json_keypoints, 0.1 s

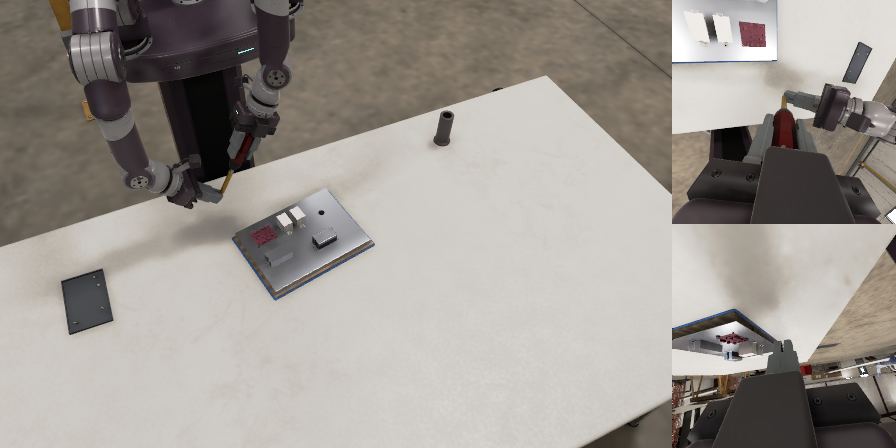R 340 -104 90, -1 69 -72, -100 -1 1, 2. L 341 -25 212, 1 -46 -89, -1 -89 46, 30. Base. Camera 1300 -242 1193, -55 27 -79, 42 91 2
{"right": {"points": [341.1, -187.3, 176.1, 350.7, -104.0, 89.5, 328.8, -104.2, 89.7]}, "left": {"points": [340.0, 30.4, 318.2, 340.7, -47.6, 223.7, 341.2, -3.1, 200.3]}, "base": [0.0, 0.0, 0.000]}

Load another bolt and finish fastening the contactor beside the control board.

{"right": {"points": [341.1, -187.3, 175.2, 357.7, -103.9, 88.6, 321.8, -104.1, 89.0]}, "left": {"points": [339.7, 30.6, 318.5, 340.8, -34.4, 217.1, 341.0, -16.6, 207.7]}, "base": [-0.1, 0.0, 0.000]}
